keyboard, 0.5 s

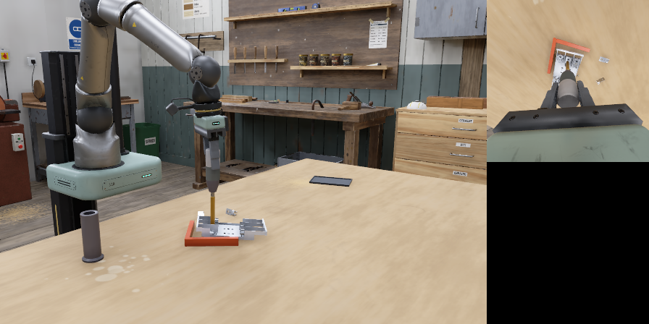R -78 235 1056, 6 100 2, -37 0 93, 36. Base. Camera 430, 0 22 98, 100 0 0

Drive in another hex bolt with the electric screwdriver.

> a1 f6 s4 x35
